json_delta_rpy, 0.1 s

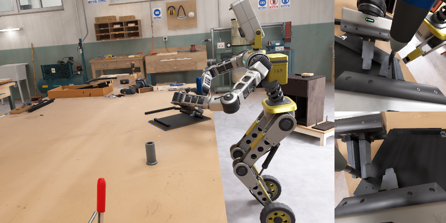R 436 131 23, 36 73 -58, 90 -44 1, 0. L 386 160 54, -52 -65 -55, -81 58 7, 10. Base. Camera 317 1846 521, 15 -95 -26, -99 -13 -8

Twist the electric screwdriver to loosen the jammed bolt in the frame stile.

{"left": {"position": {"x": 0.3, "y": 0.2, "z": 0.5}, "rotation": {"roll": 0.0, "pitch": 0.0, "yaw": 6.6}, "grip": 0.00}}
